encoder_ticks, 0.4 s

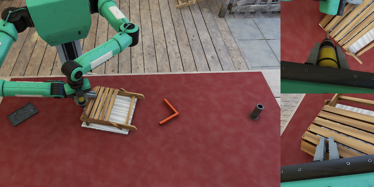R joints 69 39 -90 108 -81 32 -36, 520 22 95, 2 82 -57, 100 -3 0, 8. L joints 92 6 -86 72 -89 95 -116, 642 -58 223, 0 0 -100, 3 100 0, 34. Torso joints 585. Base. Camera 1401 -94 1136, -58 27 -77, 41 91 1
2832,2494,1026,3280,1129,2410,1637,8,3098,2115,1071,2863,1033,3127,729,34,585,0,0,2048

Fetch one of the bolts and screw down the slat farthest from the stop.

2832,2491,1021,3275,1126,2413,1639,9,3091,2115,1068,2862,1028,3120,728,0,584,0,0,2048
